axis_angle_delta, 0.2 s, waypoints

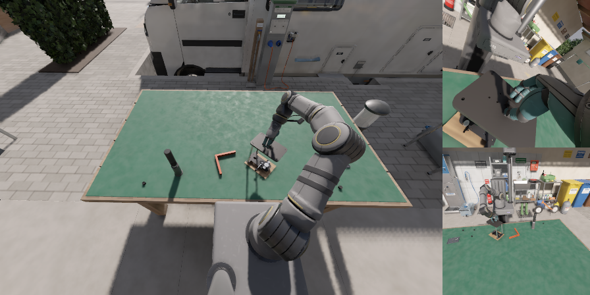R 441 -64 209, -8 -3 -100, -70 71 3, 22, tips 13 22 105, 20 56 105, 5 57 105. Base. Head 1 55. Camera 12 160 785, 57 1 -82, 2 -100 0

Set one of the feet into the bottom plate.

position: 0.1 0.0 0.9; gripper: 2.2; thumb: 0.0 0.0 0.0; index: 0.0 0.0 0.0; middle: 0.0 0.0 0.0
